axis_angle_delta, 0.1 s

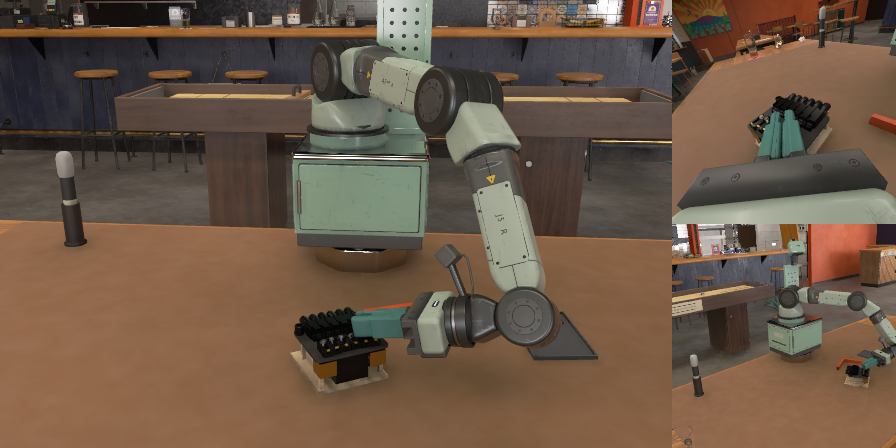R 465 32 81, -27 -94 -21, -96 27 0, 6. Camera 1282 79 502, -94 -10 -32, -10 99 0

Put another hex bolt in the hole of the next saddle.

position: 0.0 -0.1 0.0; rotation: -0.99 -0.10 0.00 0.5; gripper: 2.1
